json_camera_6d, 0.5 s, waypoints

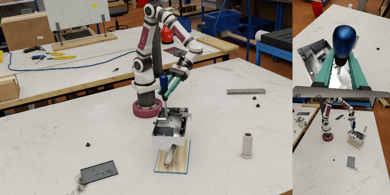R 73 -18 1218, -59 78 -22, -64 -29 71, 30. Camera 818, -10 -89 -45
{"arm": {"position": [0.073, -0.018, 1.218], "rotation": [-0.487, -0.561, -0.669, -0.641, -0.290, 0.710], "gripper": 0.030}}

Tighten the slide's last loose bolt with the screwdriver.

{"arm": {"position": [0.073, -0.015, 1.219], "rotation": [-0.488, -0.558, -0.671, -0.642, -0.291, 0.709], "gripper": 0.000}}
